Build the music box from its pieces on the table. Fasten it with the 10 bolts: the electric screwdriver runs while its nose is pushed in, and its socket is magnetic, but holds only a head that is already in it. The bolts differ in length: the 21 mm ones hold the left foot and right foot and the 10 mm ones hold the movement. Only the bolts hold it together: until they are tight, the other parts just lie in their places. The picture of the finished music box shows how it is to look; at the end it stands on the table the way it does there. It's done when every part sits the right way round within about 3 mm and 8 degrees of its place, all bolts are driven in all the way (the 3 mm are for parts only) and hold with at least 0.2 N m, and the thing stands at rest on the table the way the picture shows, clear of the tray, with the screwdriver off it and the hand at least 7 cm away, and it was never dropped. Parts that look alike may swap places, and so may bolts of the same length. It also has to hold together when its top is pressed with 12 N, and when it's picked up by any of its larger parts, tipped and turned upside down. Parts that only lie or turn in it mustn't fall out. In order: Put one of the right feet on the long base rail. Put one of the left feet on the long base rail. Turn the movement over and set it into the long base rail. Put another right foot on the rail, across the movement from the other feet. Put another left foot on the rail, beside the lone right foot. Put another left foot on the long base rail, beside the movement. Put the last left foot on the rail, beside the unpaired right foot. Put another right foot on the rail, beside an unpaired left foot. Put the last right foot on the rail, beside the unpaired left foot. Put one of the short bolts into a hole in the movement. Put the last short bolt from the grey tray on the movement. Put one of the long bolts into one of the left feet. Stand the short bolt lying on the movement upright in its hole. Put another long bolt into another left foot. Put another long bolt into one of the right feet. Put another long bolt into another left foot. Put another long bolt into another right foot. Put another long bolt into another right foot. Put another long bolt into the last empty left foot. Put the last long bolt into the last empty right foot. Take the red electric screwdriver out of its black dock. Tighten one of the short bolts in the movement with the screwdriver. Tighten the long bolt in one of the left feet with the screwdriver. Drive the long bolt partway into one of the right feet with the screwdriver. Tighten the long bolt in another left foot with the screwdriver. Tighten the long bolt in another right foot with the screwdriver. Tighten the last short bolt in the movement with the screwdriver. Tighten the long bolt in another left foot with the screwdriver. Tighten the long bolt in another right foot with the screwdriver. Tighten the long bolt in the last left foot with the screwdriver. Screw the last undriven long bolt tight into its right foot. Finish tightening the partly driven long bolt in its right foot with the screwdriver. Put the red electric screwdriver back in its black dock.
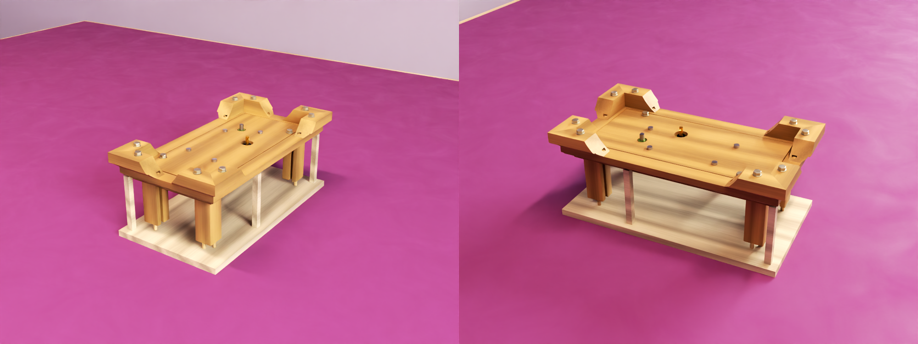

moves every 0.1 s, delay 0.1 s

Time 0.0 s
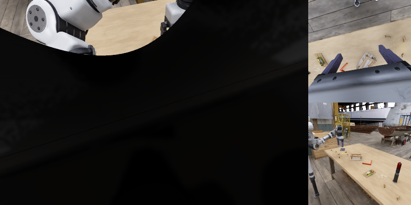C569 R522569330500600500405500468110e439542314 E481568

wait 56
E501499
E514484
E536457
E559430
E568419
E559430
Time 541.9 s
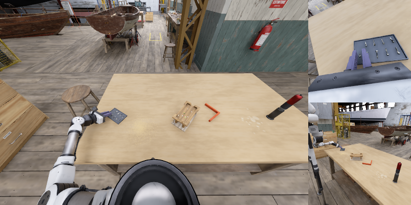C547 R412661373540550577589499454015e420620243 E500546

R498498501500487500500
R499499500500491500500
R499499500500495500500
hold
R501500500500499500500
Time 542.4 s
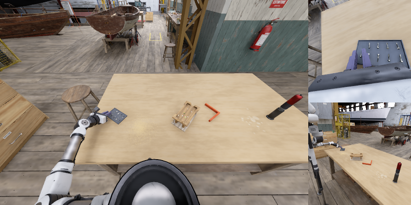C547 R411660373527550582595499470015e418618238 E500546

hold
R500500500
Re509515501
hold
hold
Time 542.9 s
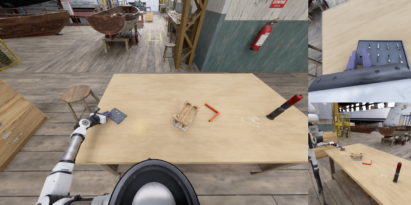C547 R411661373526550583596499470015e420620238 E500546

hold
hold
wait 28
R500500500500501500496
R501501500500506500500
R501502500500510501500
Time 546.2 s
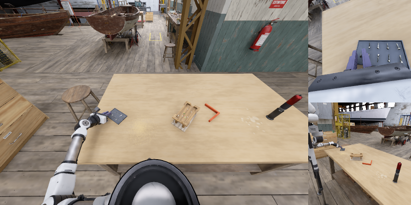C547 R411661373526550583595499470015e421622238 E500546

R501503500500512501506
R500504499500512500500
R500507500500508500500
R500508500500504500489
R500505500
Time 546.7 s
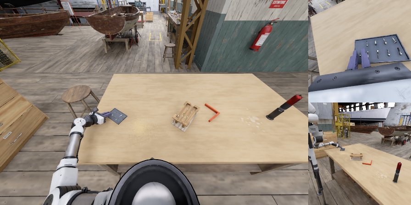C547 R411663373541550576588500453011e421623245 E500546

hold
hold
hold
hold
hold
hold
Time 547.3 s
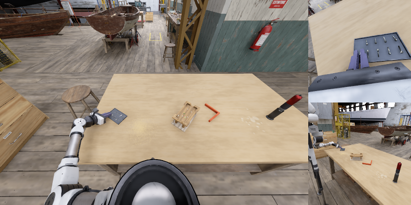C547 R411664373542550576588500452006e422624246 E500546

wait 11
R501498500
R503490500
R508480500
R520473499496499498500
R533471498492497496500e489478490
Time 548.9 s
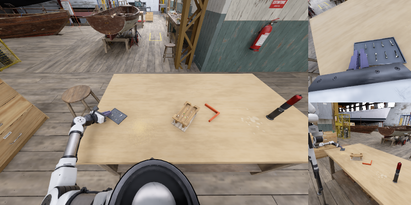C547 R416657373542551575588498453006e420620243 E500546

R541473499488496495500
R544477499487496495500
R546481500486495495500
R548484500486494495500
R551487500486494495500
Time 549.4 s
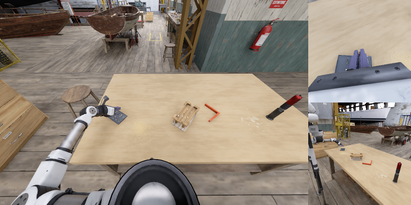C547 R437646373540563566591482462006e414606243 E500546

R551490500486494495500e494468523
R551491501486494495500
R550491501486493496500
R550492500486493497500
R550493499486493497500
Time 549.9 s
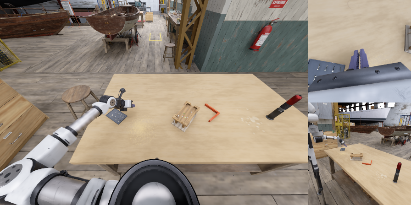C547 R464641373539576553592467480006e411588256 E500546

R552495498486492497500
R553495498486492497500
R552495500486492497500
R550495502486492498500
R549496500486492499500e521489543
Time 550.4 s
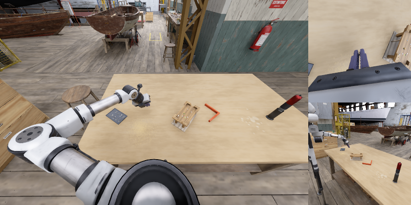C547 R494638373536586535591460505006e418573282 E500546

R549496498487491499500
R550496498487491499500
R552496498487491499500
R552497499486491500500
R552498500486491500500
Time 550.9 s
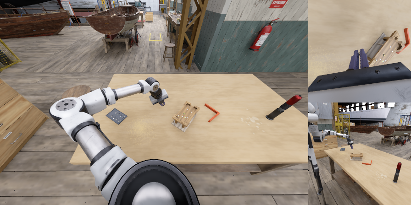C547 R519637372533592520589462527006e430570300 E500546

R552500500487491501500
R552501499487490501500
R551502498487490502500
R550503498486490502500
R550507498486490503500
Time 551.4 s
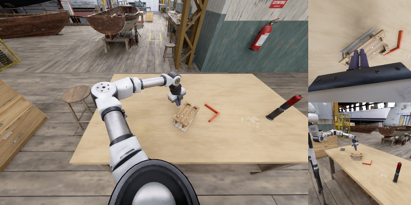C547 R547637371529596501582475551006e453568320 E500546

R550510498486489503500
R547511498487489503500
R541510498488490504500
R530512498491493503500
R519513499495496502500
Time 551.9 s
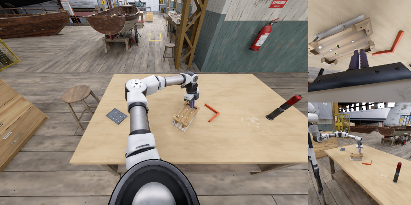C547 R571642370524595482572495570006e480572331 E500546

R508509499498498500500
hold
R500500501500500500500
hold
R500500500
